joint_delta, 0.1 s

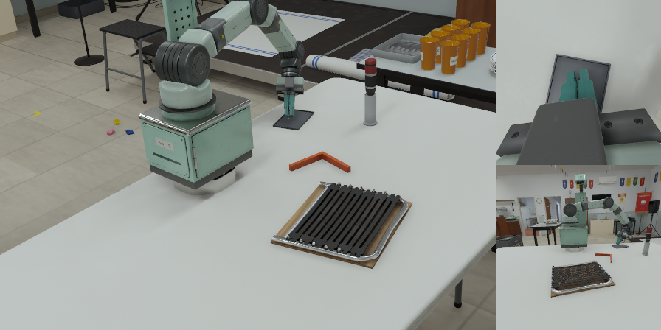R joints -102 76 -3 63 -11 78 160, -33 448 40, 34 -53 -78, -81 -58 5, 6. Camera 1361 -1194 1006, -62 63 -47, 74 67 -8

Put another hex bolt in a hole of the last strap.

R558447509589518454462498
